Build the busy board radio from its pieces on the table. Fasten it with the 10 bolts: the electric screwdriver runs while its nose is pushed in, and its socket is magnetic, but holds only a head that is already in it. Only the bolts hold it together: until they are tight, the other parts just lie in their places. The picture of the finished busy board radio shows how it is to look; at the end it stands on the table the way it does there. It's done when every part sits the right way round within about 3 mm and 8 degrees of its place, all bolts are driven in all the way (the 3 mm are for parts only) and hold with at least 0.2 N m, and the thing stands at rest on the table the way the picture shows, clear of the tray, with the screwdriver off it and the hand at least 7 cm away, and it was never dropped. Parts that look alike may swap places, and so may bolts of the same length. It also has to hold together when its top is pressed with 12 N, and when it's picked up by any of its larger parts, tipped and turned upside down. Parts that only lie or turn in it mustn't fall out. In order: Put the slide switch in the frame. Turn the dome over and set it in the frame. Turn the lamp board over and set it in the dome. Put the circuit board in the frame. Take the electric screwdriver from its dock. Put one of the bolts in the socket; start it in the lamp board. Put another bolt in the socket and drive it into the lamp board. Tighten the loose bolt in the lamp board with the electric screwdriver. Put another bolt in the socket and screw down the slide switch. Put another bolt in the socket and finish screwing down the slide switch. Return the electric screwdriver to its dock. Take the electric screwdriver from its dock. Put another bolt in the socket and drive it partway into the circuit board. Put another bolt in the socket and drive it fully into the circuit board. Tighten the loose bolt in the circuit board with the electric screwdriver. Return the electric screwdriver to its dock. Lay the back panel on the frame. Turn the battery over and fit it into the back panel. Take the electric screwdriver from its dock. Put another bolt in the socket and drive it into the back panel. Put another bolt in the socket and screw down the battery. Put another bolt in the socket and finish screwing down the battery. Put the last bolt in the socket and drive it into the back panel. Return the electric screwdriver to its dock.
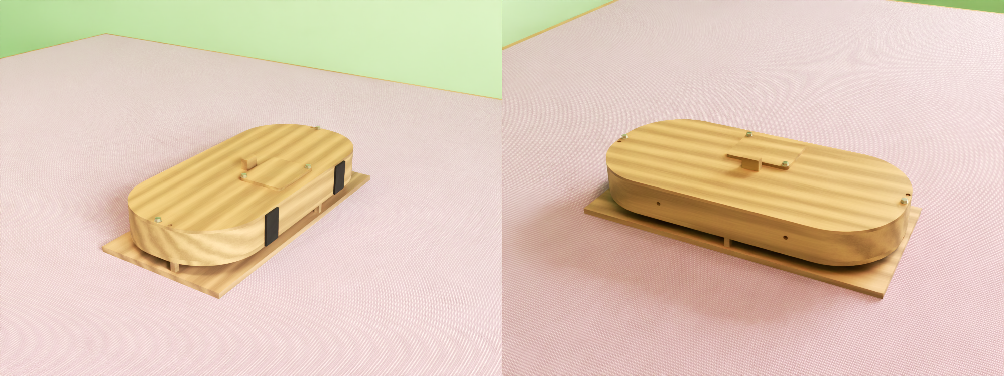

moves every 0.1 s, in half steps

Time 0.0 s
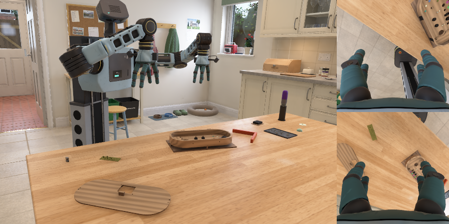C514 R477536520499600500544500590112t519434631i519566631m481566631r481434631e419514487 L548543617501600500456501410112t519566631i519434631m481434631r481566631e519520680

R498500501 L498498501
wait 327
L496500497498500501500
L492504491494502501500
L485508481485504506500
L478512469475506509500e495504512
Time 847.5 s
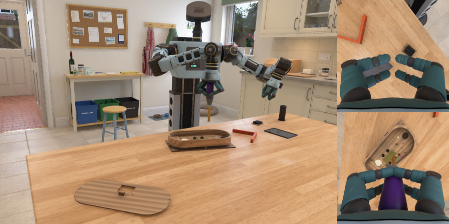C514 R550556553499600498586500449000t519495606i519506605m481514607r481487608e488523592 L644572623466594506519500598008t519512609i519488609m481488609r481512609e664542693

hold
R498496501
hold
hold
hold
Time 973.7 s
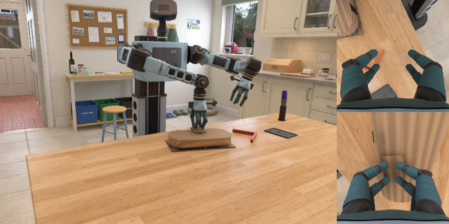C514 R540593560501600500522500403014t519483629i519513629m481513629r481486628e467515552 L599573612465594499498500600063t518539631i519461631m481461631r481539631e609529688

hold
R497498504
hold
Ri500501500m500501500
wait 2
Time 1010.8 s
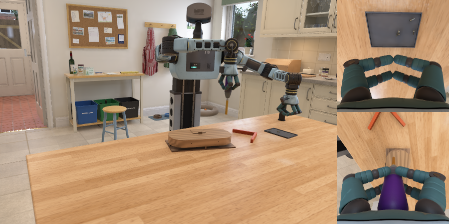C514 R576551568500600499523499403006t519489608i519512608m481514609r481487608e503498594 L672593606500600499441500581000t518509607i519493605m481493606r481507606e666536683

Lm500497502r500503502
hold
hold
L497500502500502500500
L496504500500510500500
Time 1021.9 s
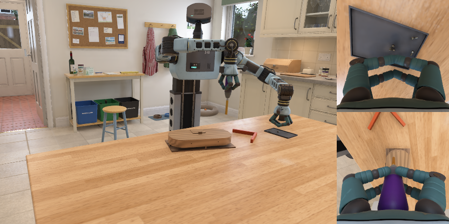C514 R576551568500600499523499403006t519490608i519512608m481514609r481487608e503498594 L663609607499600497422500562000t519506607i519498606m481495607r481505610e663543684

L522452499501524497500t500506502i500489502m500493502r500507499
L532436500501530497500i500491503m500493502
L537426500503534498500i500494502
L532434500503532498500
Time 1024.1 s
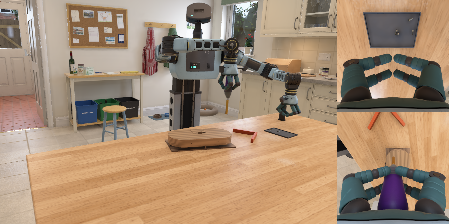C514 R576551568500600499523499403006t519490608i519512608m481514609r481487608e503498594 L671593607500600499442500582002t519509609i519491609m481491609r481509609e666537683

L459538514500532496500t500495500i500505500m500505500r500495500
L444552518502542495500t500498499i500502499m500502499r500497499
L435562518503550494500t500495496i500508494m500507495r500492494
L435562516502550495500t500492493i500513489m500513490r500487489
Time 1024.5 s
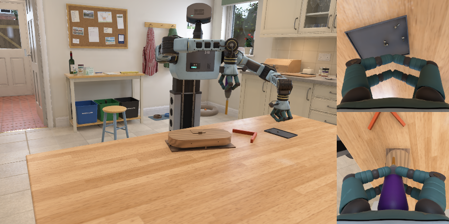C514 R576551568500600499523499403006t519490608i519512608m481514609r481487608e503498594 L664602609503600500462501592000t519506609i519493609m481493609r481506609e665539685

L447550516503540496500t500490492i500515487m500515487r500485487
L461532513502528499500m500514488
hold
hold
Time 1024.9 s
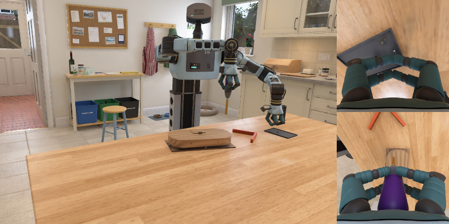C514 R576551568500600499523499403006t519490608i519512608m481514609r481487608e503498594 L657609611505600500481501598000t519505608i519495608m481495608r481505608e664542685

L497500502
hold
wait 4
L499502503
L499506503499500498500
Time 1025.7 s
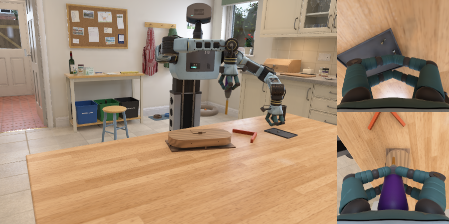C514 R576551568500600499523499403006t519490608i519512608m481514609r481487608e503498594 L657609611504600500481500598000t519505608i519495608m481495608r481505608e664542686

L498514505
L498518505
L498518505
L499514503
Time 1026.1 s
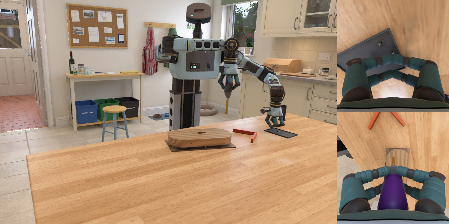C514 R576551568500600499523499403006t519490608i519512608m481514609r481487608e503498594 L657612611505600500481501598000t519505608i519495608m481495608r481505608e664543686

L498508501
hold
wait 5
L497500504
L497502504
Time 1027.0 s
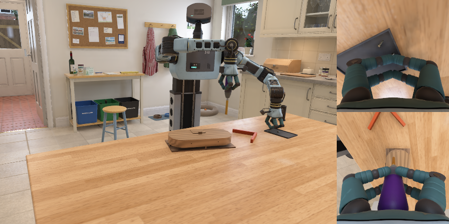C514 R576551568500600499523499403006t519490608i519512608m481514609r481487608e503498594 L657613611505600500481501598000t519505608i519495608m481495608r481505608e664543686

L497504502
L498504501
L498504501
L498504501i500513489m500513489
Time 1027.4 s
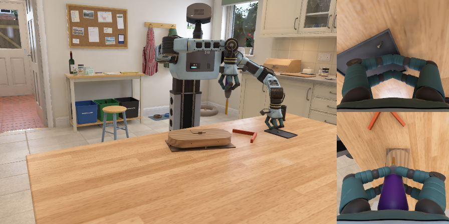C514 R576551568500600499523499403006t519490608i519512608m481514609r481487608e503498594 L657614611505600500481501598000t519505608i519495608m481495608r481505608e663543686

L497506499t500492494i500513490r500488490
L498498501t500494495i500510492m500510492r500490492
Lt500496497i500507495m500507495r500493495
Lt500495497
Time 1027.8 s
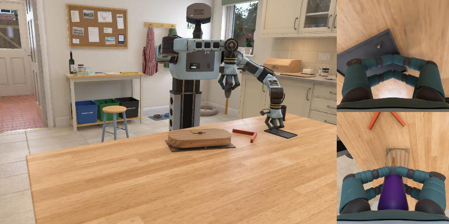C514 R576551568500600499523499403006t519490608i519512608m481514609r481487608e503499594 L657614611505600500481501598000t519505608i519495608m481495608r481505608e663543686

Li500508494m500508494r500492494
Lt500494496i500509493m500509493r500491493
Lr500490492
Lt500493495i500510492m500510492
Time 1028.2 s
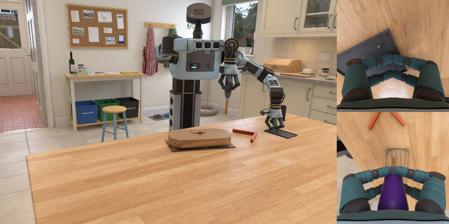C514 R576551568500600499523499403006t519490608i519512608m481514609r481487608e503498594 L657614611505600500481501598000t519505608i519495608m481495608r481505609e663543686

Li500511492r500489491
Li500511491m500511491
L497500499t500493494i500512490m500512490r500488490
L498500497t500492494
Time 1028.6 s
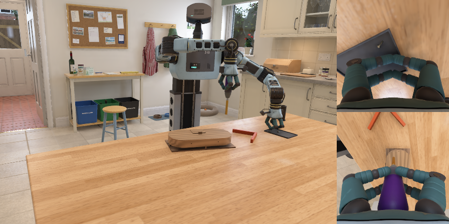C514 R576551568500600499523499403006t519490608i519512608m481514609r481487608e503498594 L657614611505600500481501598000t519505608i519495608m481495608r481505609e663543686

L501500493i500513489m500513489r500487489
L501500490t500492493r500487488
L502500487t500491493i500514488m500513488
L502498487
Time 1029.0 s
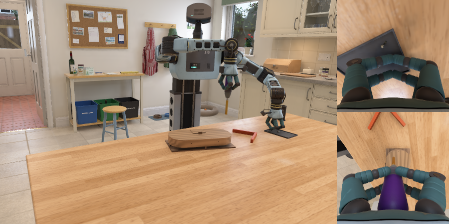C514 R576551568500600499523499403006t519490608i519512608m481514609r481487608e503498594 L657614610505600500481501598000t519505608i519495608m481495608r481505609e663544684

L499488489t500494495i500510491m500510491r500490491
L499478494t500501499i500501497m500501497r500499497
L498472497t500506501i500494501m500494501r500506500
L499472498t500507501i500493501m500493501r500507501
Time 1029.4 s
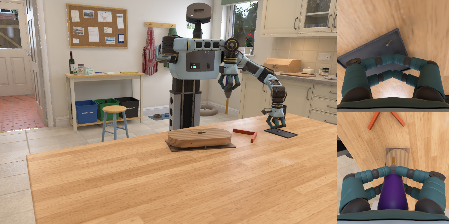C514 R576551568500600499523499403006t519490608i519512608m481514609r481487608e503498594 L657613608505600500481501598000t519506608i519494608m481494608r481506608e663543683

L498480501
Lm500497501
hold
hold
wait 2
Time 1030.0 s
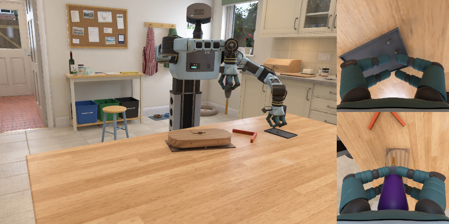C514 R576551568500600499523499403006t519490608i519512608m481514609r481487608e503498594 L657610608505600500481501598008t519512609i519488609m481488609r481512609e663543683

L500496500500498500500
L507488501500492500500
L516474500498484501500
L532456500497470504500
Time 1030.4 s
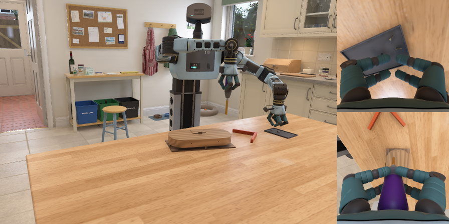C514 R576551568500600499523499403006t519490608i519512608m481514609r481487608e503498594 L659607608504600500475501597009t519512609i519488609m481488609r481512609e663542683

L547442499498458505500
L556434498498450505500
L558434497498450505500
L546446497497460504500
